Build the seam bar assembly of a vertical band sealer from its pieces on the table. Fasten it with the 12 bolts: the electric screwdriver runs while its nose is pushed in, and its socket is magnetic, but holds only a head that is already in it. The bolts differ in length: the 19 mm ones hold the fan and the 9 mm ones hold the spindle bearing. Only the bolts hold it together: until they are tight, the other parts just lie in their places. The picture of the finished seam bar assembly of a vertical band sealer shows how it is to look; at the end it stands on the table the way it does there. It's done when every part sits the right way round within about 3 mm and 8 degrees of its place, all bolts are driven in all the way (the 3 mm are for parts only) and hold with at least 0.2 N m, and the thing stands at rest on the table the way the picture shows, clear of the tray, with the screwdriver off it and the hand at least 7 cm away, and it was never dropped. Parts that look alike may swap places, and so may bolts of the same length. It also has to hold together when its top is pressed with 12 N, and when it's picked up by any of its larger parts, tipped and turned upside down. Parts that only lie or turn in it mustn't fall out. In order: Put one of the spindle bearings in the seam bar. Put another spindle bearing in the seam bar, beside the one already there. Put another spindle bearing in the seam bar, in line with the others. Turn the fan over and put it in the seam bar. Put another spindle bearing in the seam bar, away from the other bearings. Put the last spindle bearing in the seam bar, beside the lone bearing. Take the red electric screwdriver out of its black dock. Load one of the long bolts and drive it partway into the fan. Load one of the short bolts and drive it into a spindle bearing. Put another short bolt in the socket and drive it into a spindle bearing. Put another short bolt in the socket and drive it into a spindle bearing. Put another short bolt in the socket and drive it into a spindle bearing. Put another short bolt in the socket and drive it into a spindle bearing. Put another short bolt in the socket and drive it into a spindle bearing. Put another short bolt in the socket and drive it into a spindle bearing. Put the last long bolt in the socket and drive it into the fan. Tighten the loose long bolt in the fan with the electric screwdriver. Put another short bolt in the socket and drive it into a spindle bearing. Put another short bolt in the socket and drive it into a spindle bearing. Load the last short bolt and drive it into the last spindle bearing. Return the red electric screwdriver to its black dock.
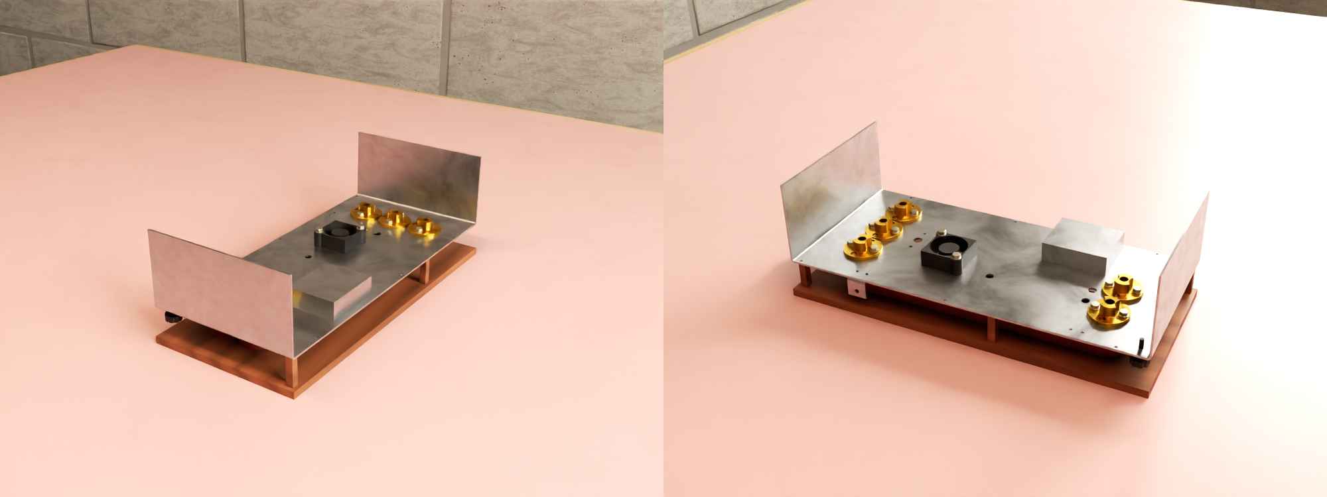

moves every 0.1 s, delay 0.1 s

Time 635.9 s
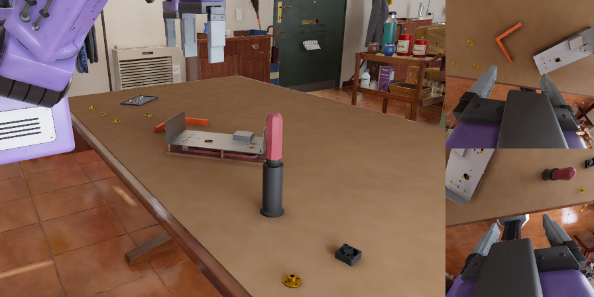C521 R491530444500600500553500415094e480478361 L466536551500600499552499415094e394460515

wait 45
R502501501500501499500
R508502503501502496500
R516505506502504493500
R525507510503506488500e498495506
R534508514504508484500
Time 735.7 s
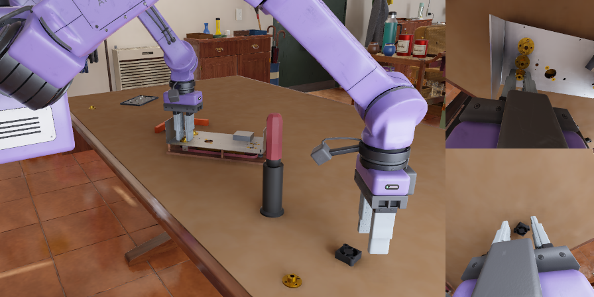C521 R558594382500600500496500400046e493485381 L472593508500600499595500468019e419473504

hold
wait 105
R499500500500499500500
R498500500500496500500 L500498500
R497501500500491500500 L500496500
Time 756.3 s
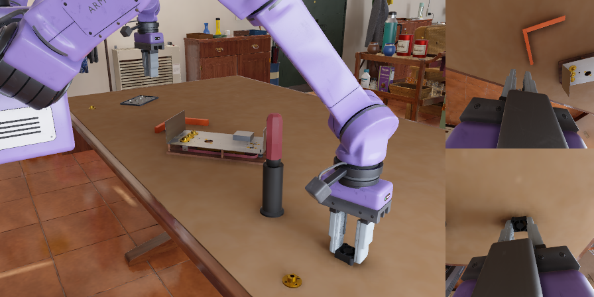C521 R550600384500600500574500433031e491486371 L442559564500600499569500428019e376464534

R500497500 L506497497496496504500
R499493500 L513494493492491508500
R499490501 L521491488488486511500
R498486504499502501500 L530487482482480514500
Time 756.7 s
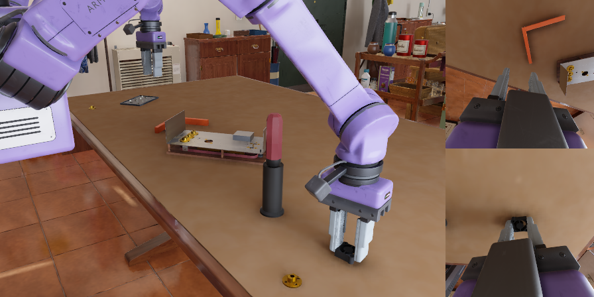C521 R550599384500600500574500433031e490485371 L444558563495600493573499432044e382465535

R498482508498504503500 L536484477478476516500
R496479517495508505500 L539481472474474516500
R494476527493512508500 L540480468472474514500
R490474539490516511500 L538479464470473512500
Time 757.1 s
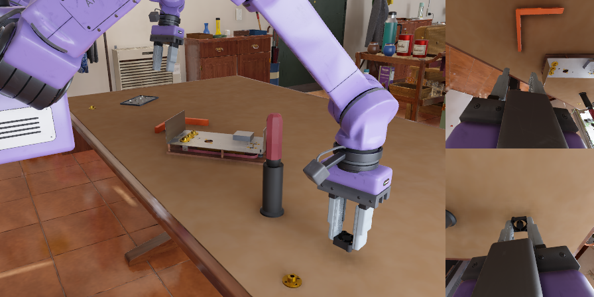C521 R549593387497600498570500429031e489481377 L456552556483593467589500454044e398473537

R487471548489520514500 L535478460469473510500
R485469554489523517500 L532478457468472508500
R483469556489525519500 L529477454467472505500
R480470556491525520500 L527476452467472503500
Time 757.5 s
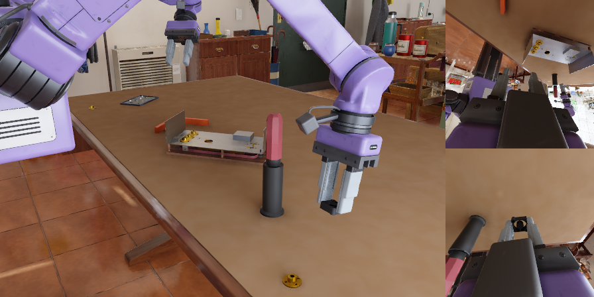C521 R545584402480597488552500415031e490481393 L468545543489574433599499483044e403481542

R478470556492525520500 L524474450466472500500
R475471557493525521500 L520473450467472498500
R472471558495525522500 L515472452467472495500
R471471559496525522500 L510473454468472493500
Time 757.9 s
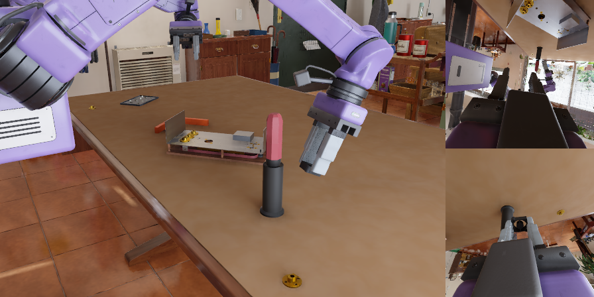C521 R538574420456589488526500403031e492486404 L475537527513545411599499514044e396480546

R471470559498526522500 L506474455469472491500
R471469558499526522500 L503477457473475491500
R470468557501526523500 L501480462478480491500
R468468556503526523500 L503486468485485493500
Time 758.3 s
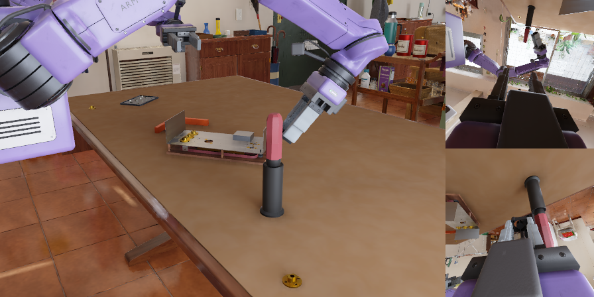C521 R528564439434575501498500400031e494490407 L478529513542511410590500543044e383479550

R466469556505526522500 L505492475491491495500
R464469556506526522500 L507497479
R464469555508526521500 L507500482498498499500
R463468554509526521500 L507501485e509497496
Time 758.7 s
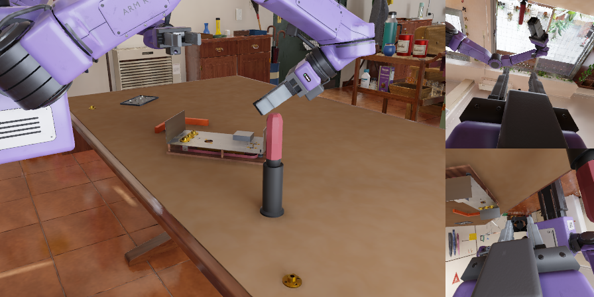C521 R517555458422557525470500405031e493488405 L480526504552499414586500552044e382480551

R463467552510526520500 L506500487
R461466550512526519500 L505500490
R460465547513526518500e484474482 L504500493
R459464544514526517500
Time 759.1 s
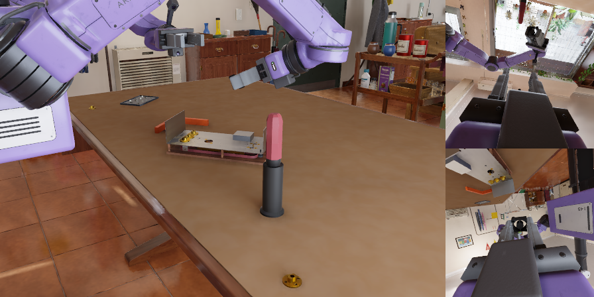C521 R504544475423535553444501417031e490481400 L482526500552499415585500552044e384479550

R459463541515526516500e481474481 L501499498
R462465537515524514500
R467469533513522512500
R475476526511517509500
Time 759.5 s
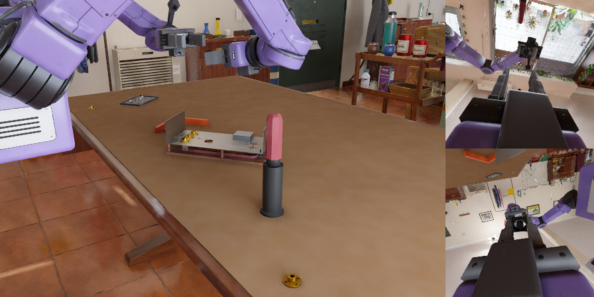C521 R491532488436512576423501436031e484473395 L482526499552499415585500552044e385479550

R482483518508513506500
R490489511505508504500
hold
hold
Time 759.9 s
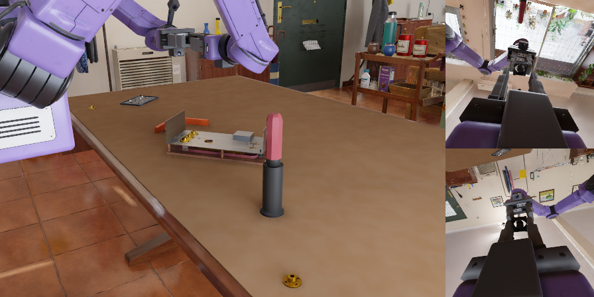C521 R485527494447501585415500447031e483472392 L482526499552499415585500552044e385479550

hold
hold
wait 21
L501500498
L502500497
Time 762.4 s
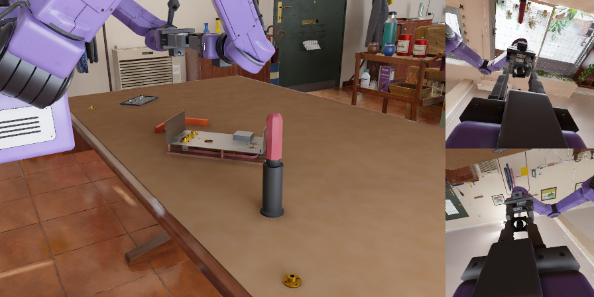C521 R485527495448500585415500448031e483472392 L482526499552499415585500552044e385479550

L504500495
L504500495
L504499494
L504499494
